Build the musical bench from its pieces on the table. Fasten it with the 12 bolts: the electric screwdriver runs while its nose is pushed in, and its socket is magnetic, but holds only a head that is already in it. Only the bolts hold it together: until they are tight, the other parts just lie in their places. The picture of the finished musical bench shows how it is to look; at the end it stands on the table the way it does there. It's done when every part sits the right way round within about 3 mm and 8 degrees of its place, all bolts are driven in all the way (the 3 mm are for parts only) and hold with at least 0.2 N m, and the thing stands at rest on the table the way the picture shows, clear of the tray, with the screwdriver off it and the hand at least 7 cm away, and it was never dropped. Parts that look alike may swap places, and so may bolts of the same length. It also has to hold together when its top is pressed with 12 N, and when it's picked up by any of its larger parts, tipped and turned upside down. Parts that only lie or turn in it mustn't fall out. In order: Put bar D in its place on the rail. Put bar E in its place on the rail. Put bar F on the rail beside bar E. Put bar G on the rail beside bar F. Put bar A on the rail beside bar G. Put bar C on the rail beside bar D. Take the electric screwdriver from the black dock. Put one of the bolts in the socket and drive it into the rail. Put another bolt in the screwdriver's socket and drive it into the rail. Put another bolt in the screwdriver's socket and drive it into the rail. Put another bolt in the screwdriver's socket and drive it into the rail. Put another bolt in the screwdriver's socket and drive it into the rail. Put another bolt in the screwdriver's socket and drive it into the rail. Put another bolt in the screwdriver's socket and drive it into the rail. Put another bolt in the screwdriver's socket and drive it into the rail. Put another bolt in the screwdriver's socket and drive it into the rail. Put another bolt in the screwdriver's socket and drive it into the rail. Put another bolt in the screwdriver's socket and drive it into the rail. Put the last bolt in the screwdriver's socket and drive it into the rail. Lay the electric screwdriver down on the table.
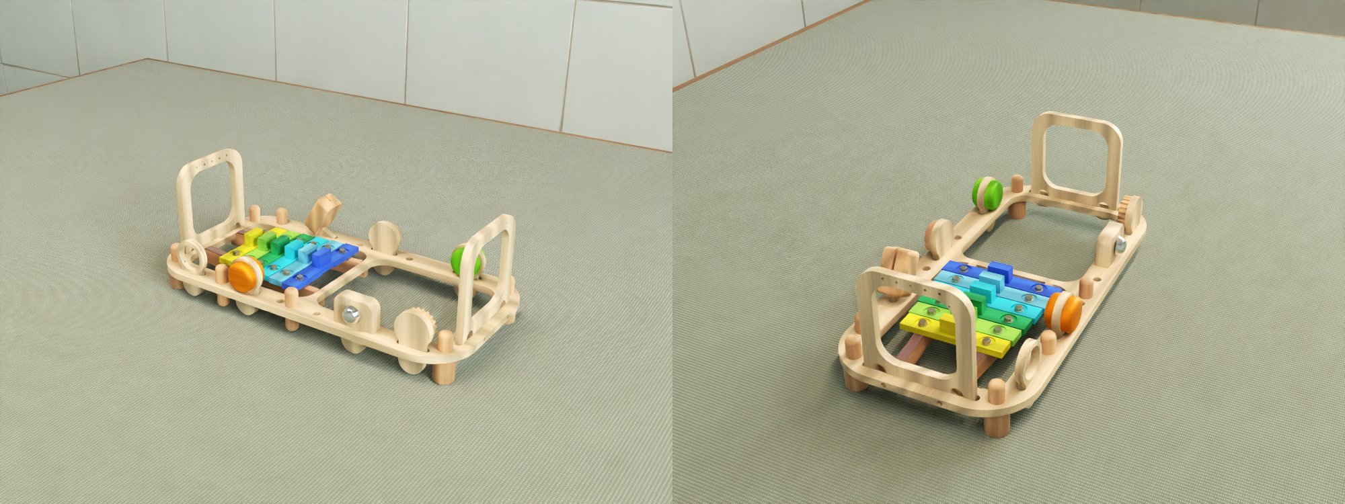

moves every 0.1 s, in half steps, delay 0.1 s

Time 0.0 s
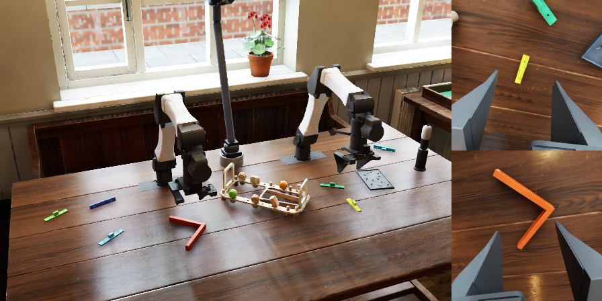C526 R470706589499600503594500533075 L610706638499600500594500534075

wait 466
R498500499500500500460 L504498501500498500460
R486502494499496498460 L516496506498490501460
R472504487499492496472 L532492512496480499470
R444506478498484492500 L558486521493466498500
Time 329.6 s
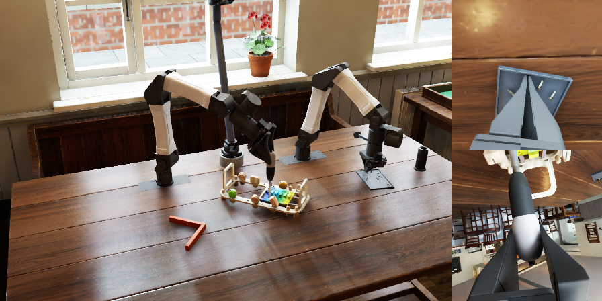C526 R541687623577556467542495590034 L639731683494599509599505510002

hold
hold
hold
R425626529
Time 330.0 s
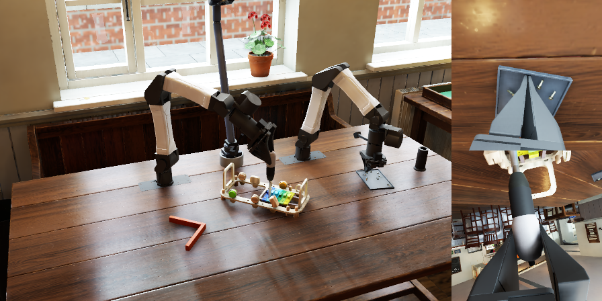C526 R541687624577556468542495590034 L639731683494599509599505510002

hold
hold
R423624530
hold
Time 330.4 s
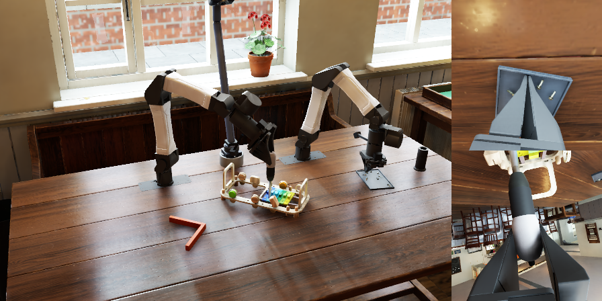C526 R541687623576556467542495590034 L639731683494599509599505510002

R424624532523500552500
hold
hold
R426624531
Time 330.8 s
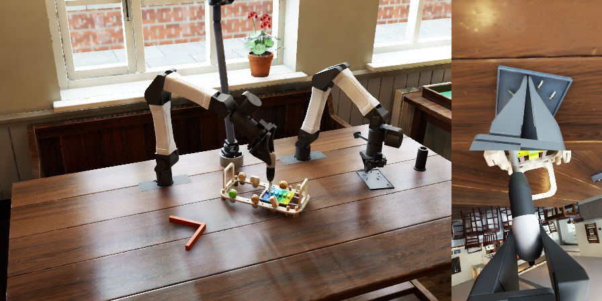C526 R541687623577556468542495590034 L639731683494599509599505510002

hold
R423624530
R424624532
hold
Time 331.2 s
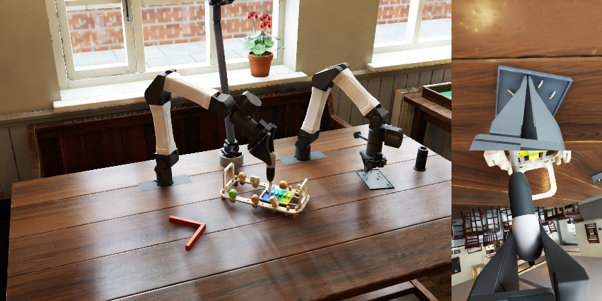C526 R541687623577556468542495590034 L639731683494599509599505510002

hold
hold
hold
hold
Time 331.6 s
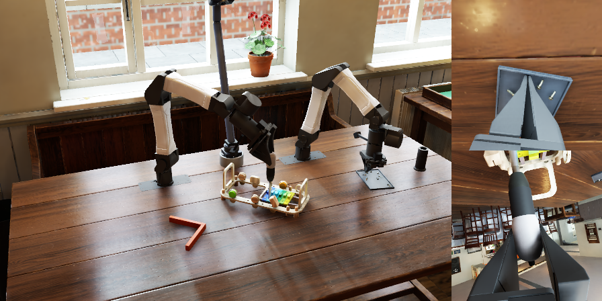C526 R541687623576556468542495590034 L639731683494599509599505510002

hold
hold
hold
hold
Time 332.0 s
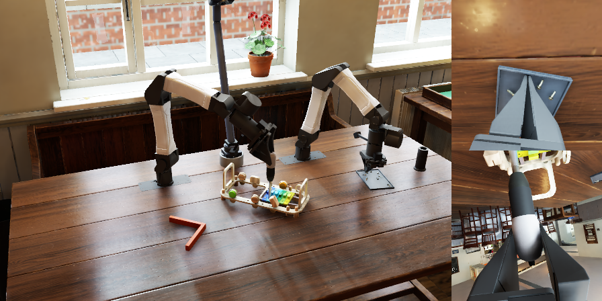C526 R541687623577556468541495591034 L639731683494599509599505510002

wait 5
R427618529522504550500 L501504502
R435610526521504546500 L502496501500500500500
R441598520518504543500 L502490501
R452580515516502535500
